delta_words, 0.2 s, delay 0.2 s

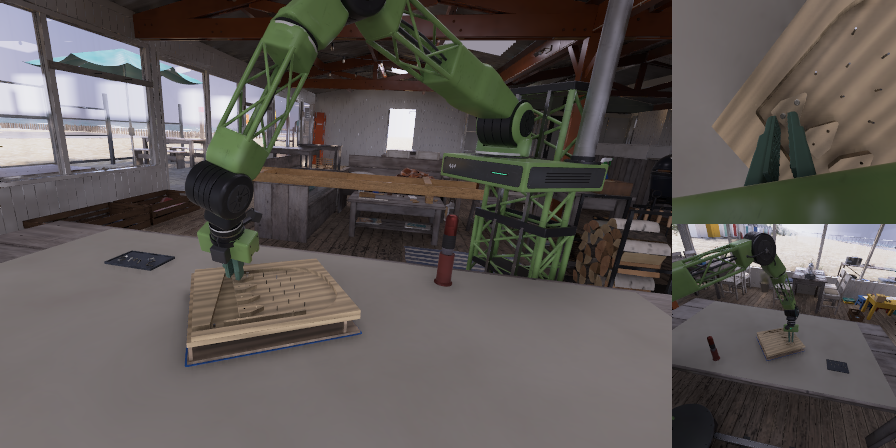R -212 327 695, -4 90 43, 97 14 -21, 12. Base. Camera 379, 1 26 96, 100 -5 0

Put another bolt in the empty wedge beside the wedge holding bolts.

R left 1 up 11 away 2 tipaway 0 B500500500
